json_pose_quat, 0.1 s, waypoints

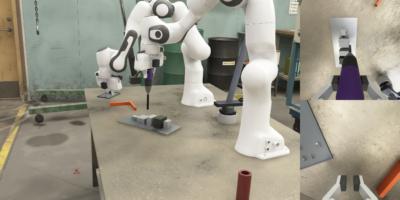R 556 -497 816, -18 -11 -98, -55 84 1, 12. L 415 -64 1012, 1 0 -100, -75 -66 -1, 37. Camera 793 1525 1346, -23 -93 -27, -97 23 1
{"right": {"position": [0.556, -0.497, 0.816], "rotation": [0.102, 0.286, -0.953, 0.028], "gripper": 0.012}, "left": {"position": [0.415, -0.064, 1.012], "rotation": [0.002, -0.911, 0.413, -0.004], "gripper": 0.037}}

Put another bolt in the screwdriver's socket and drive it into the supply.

{"right": {"position": [0.571, -0.586, 0.818], "rotation": [0.016, 0.491, -0.871, 0.014]}, "left": {"position": [0.414, -0.064, 1.013], "rotation": [0.001, -0.911, 0.413, -0.002], "gripper": 0.000}}
